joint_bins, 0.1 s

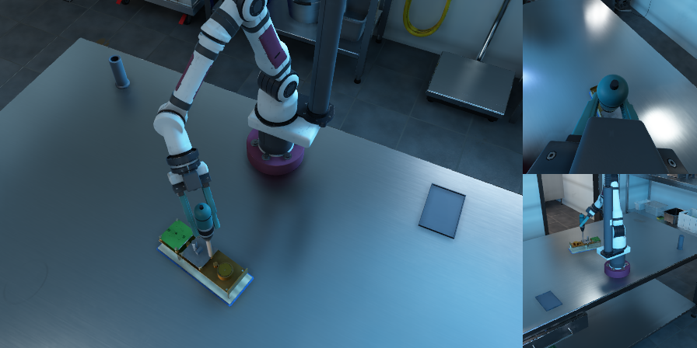R joints 20 14 122 45 52 -127, 401 14 206, 42 49 -76, 76 -65 0, 37. Camera 804 348 1128, -52 -25 -82, -44 90 0

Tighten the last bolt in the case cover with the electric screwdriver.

128 126 127 124 130 132 0
